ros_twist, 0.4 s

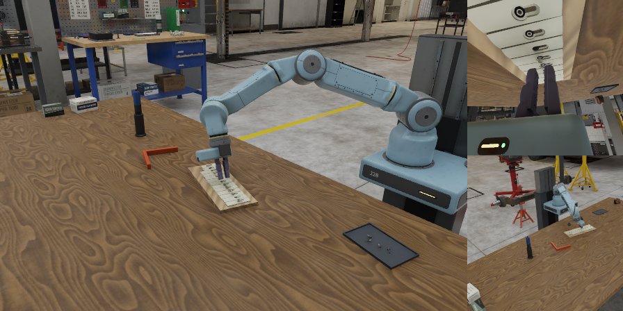R 653 -283 48, 9 38 -92, -97 26 1, 10. Base. Camera 1273 510 551, -58 -71 -40, -77 63 0

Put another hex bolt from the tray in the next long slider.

twist: {linear: {x: -0.036, y: 0.143, z: 0.090}, angular: {x: -0.43, y: 0.12, z: -0.06}}
gripper: {position: 0.010}
cmd_vel: {linear: {x: 0.000, y: 0.000}, angular: {z: 0.000}}
